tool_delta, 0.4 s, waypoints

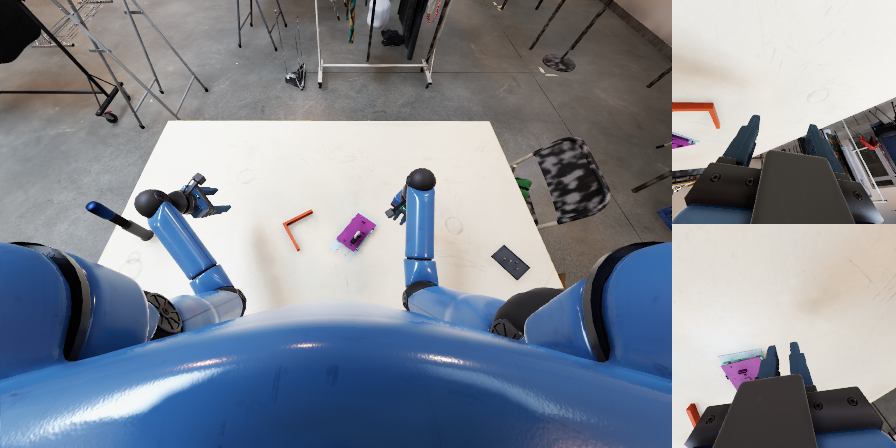R 237 732 390, -1 100 0, 73 1 -69, 18. L -408 663 428, 25 79 56, -62 -32 72, 66. Base. Head 0 63. Camera 822, 0 89 45, 100 0 0

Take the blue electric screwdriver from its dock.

R547586504499500500491 L574534468481543535500 B501501500 E501500
